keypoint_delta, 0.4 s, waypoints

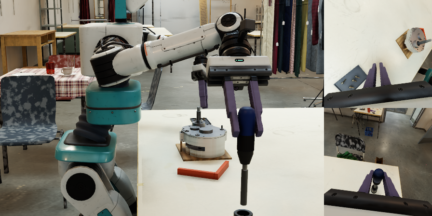R 165 235 890, 3 71 -70, -100 0 -5, 34. L 179 417 1994, 3 87 -50, -38 -45 -81, 12. Base. Camera 519, 0 21 98, 100 1 0

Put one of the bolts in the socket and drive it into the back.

R500499501490500498510500500 L486503521502524540477513541 B500500500
